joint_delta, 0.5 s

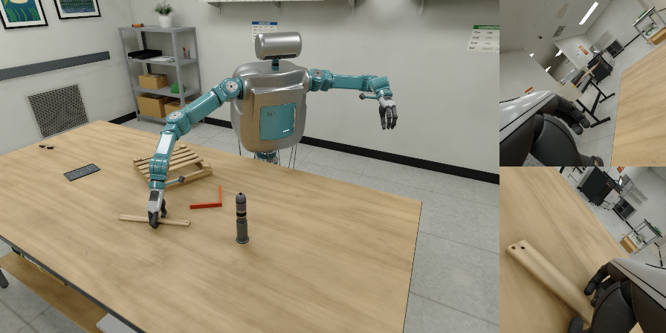R joints 45 67 -40 53 69 -39 14, 521 -673 -5, 1 0 -100, 86 -50 0, 23, tips 16 20 106, 17 72 107, 7 44 75. L joints 69 78 -47 116 67 -43 24, 571 319 263, 40 -15 -90, -85 30 -43, 44, tips 15 -17 124, 24 -76 126, 7 -76 125. Torso joints 226. Base. Camera 1514 -654 761, -82 30 -49, 35 94 -2

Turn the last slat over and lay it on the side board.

R501501500502499496501493t500506499i500496499m500500497 L500500500500500500500501t500500500i500500500m500500500 B500500500
